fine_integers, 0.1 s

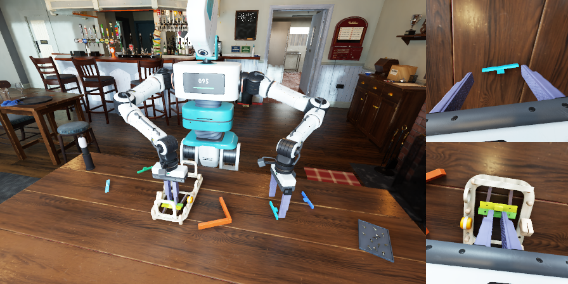R 500 -51 49, 0 0 -100, -2 -100 0, 17. L 437 371 51, 0 0 -100, -97 -25 0, 108. Base. Camera 1105 233 644, -88 -17 -45, -19 98 1
50045,-5137,4865,31410,-355,26,1659,43701,37119,5073,24850,-19179,-16,10750,0,0,0

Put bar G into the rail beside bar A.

49924,-5281,4665,31410,-385,-55,39,43712,37111,5070,24850,-19180,-20,10750,-16,5,5
